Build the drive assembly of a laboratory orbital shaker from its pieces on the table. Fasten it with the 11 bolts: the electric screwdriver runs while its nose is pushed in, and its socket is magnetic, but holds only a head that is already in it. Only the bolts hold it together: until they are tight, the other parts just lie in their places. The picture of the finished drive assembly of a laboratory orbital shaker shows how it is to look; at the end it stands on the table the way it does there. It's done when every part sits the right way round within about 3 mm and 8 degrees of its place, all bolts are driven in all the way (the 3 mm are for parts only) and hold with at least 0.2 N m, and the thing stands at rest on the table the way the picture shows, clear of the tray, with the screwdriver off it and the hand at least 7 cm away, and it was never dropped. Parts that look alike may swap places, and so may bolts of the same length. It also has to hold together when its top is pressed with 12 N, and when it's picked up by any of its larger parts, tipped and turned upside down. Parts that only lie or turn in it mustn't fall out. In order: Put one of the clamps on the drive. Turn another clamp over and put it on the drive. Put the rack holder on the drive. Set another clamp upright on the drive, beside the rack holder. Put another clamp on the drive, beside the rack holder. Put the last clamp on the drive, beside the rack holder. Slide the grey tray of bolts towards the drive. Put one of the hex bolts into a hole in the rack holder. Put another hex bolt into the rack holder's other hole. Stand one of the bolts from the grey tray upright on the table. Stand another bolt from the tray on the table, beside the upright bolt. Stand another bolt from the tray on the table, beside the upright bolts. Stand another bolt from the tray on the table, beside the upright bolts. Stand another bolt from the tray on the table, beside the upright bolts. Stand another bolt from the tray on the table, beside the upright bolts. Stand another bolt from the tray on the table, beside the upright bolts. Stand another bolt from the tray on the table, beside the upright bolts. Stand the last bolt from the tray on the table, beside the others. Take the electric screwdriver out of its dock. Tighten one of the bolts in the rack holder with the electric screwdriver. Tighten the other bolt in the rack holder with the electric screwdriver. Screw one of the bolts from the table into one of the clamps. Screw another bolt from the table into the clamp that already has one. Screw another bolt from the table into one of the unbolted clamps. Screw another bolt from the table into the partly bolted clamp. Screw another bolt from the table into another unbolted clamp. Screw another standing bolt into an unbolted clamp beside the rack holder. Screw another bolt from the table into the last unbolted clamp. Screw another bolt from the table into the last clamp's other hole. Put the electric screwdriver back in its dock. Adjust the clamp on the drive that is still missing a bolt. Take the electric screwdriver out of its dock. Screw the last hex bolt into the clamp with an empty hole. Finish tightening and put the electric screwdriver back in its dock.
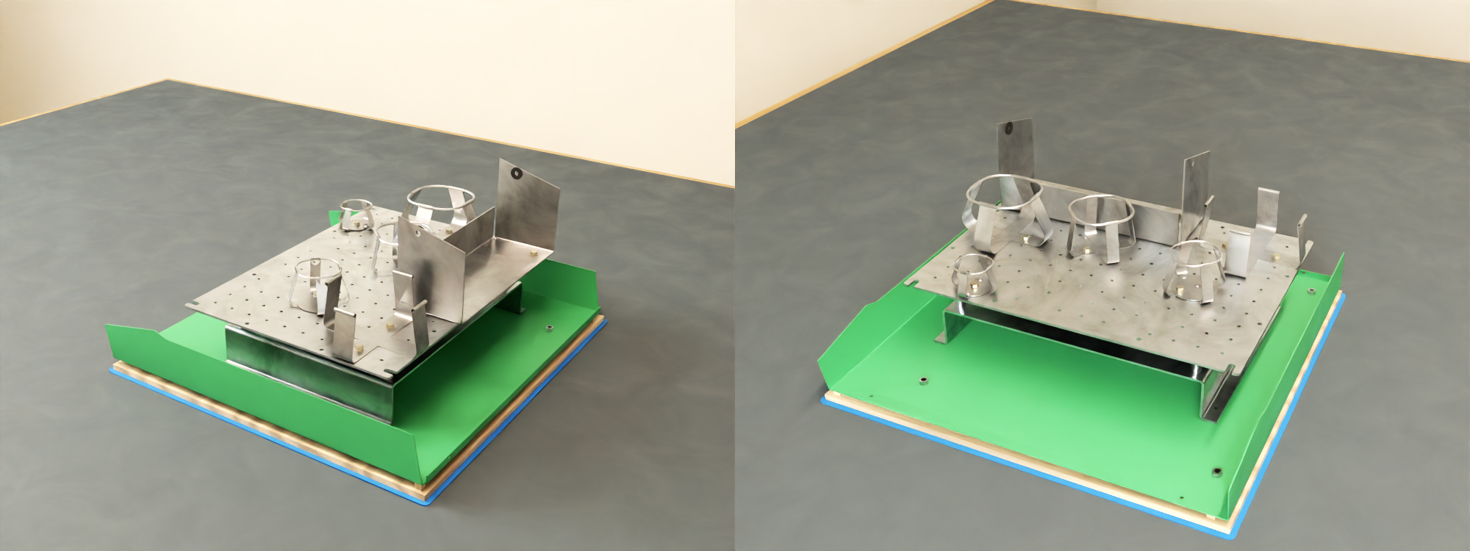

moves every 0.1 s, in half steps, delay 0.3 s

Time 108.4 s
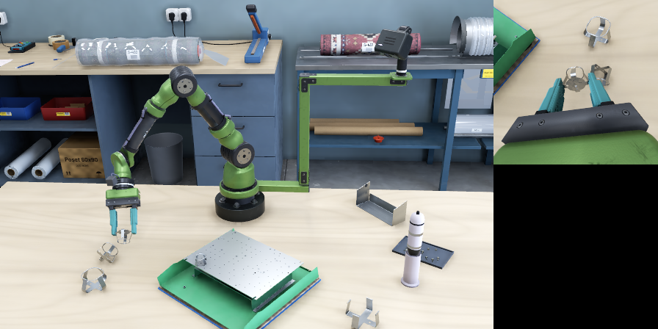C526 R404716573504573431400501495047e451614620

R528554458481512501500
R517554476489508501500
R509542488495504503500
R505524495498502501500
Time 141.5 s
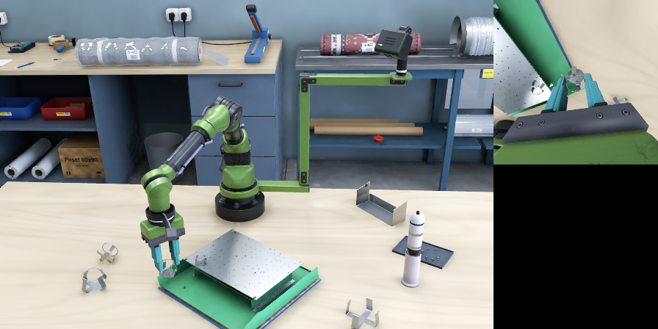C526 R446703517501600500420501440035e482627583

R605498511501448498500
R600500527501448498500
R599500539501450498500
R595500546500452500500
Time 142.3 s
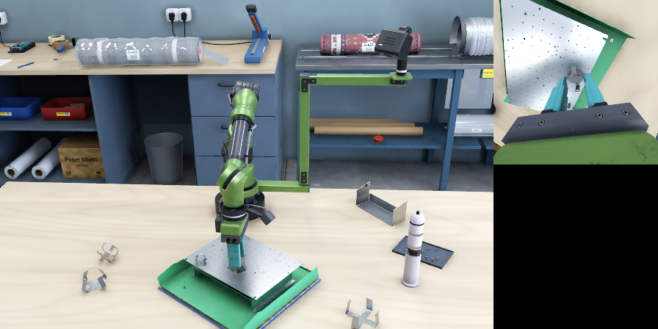C526 R490703522500600500484500401035e496619593

R520524503501488498500
R508514500
R502504501
hold
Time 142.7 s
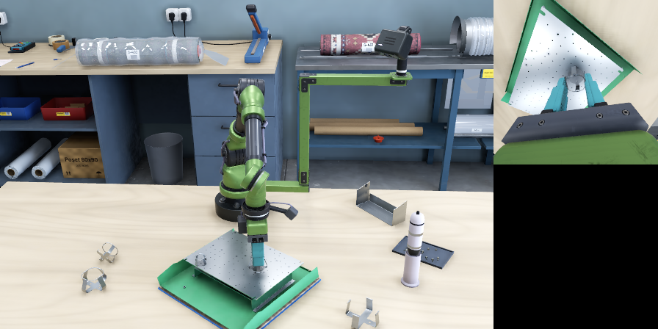C526 R501707526500600501505501400035e499617596

hold
hold
hold
hold
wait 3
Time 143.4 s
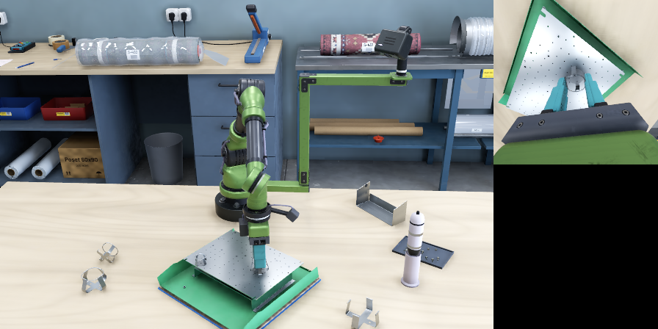C526 R501708526501600501506501400035e500617596

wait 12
R501504498
R501508498
R501506498
hold
hold
hold
hold
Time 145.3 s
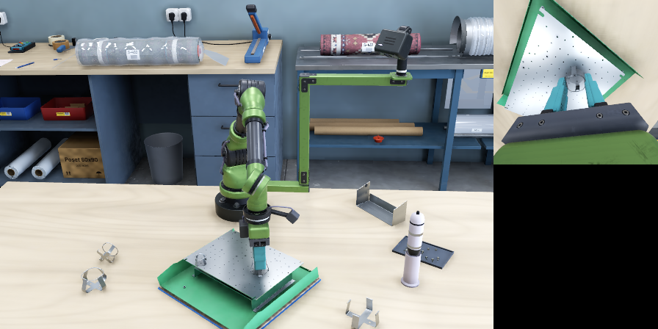C526 R501709526501600501506501400035e500618595

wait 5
R500502500
R500504500
R500506500
R500506500
hold
hold
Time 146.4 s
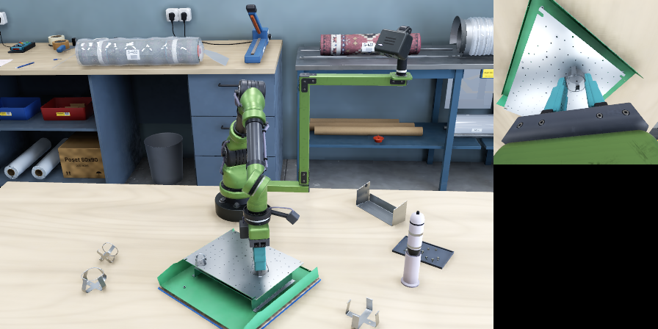C526 R501710526501600501506501400035e500618595

R500504500
hold
hold
hold
hold
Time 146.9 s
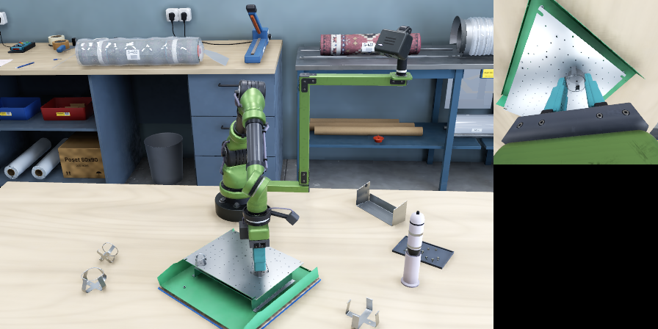C526 R501710526501600501506501400035e500618595

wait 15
R500502500500500500514
R500502500500500500507
hold
hold
hold
hold
hold
hold
hold
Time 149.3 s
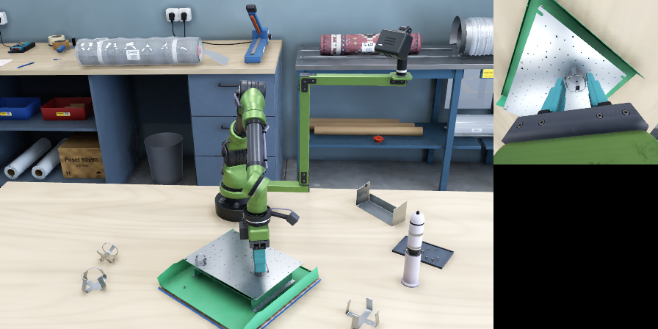C526 R501710526501600501506501400042e500618595

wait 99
R500486500
R501470498
R504456499
R510450501500498500503
R531454502501496498500
R552468508501494496495
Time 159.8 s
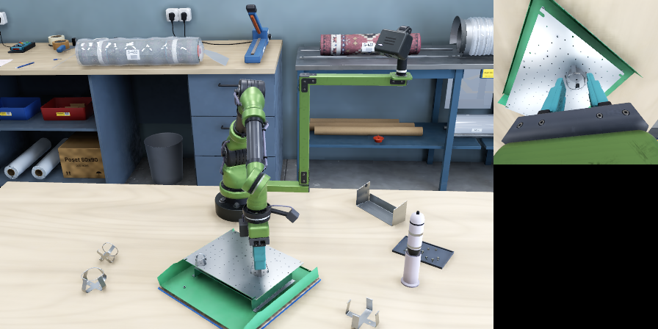C526 R501707526501600501505501400042e500617596

R576482516501492496500
R591492522499490496489
R598498528500490494500
R597500530502490494490
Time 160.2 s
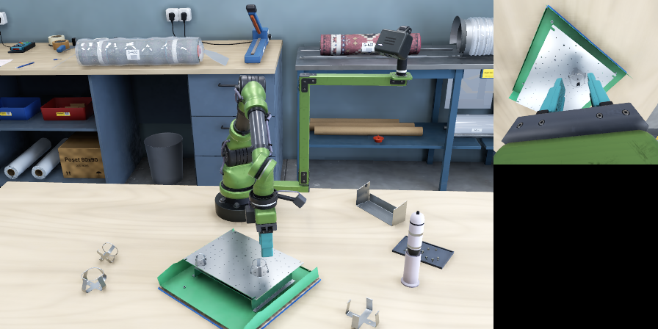C526 R508698526502600501508501400045e500615599

R599502531502490494500
R597502530502488494497
R596504536502488494500
R594506542502490494497
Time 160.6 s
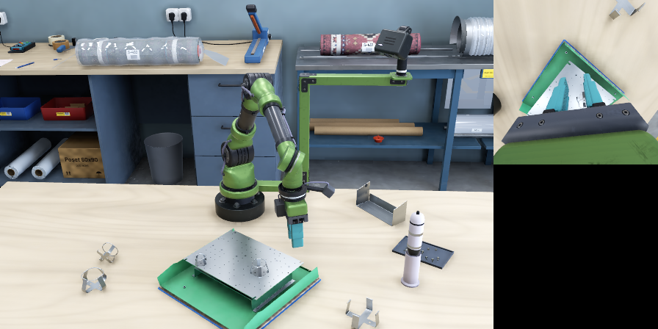C526 R528697532506600501515501401031e505615602

R591508547500490494500
R588510551500488494497
R587512554502488494500
R584516558503490495500
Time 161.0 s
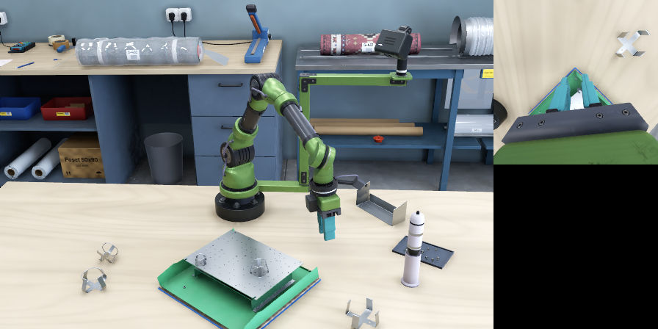C526 R549698540509600503524501403025e511616604

R581516561502490494500
R576516566502490494497
R574514572502490494507e512502507
R573514575501490496500e508504502
